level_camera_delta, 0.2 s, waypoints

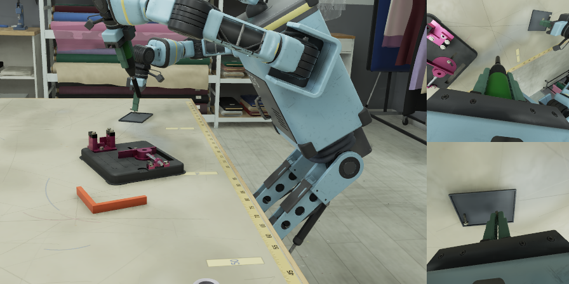R -291 438 1972, -14 99 -4, -1 -4 -100, 5. L -259 208 1605, 21 91 36, 34 -41 85, 36. Base. Camera 488, 1 28 96, 100 -4 0

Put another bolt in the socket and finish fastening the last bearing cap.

R513486450498489517495 L500499500500500500464 B500500500
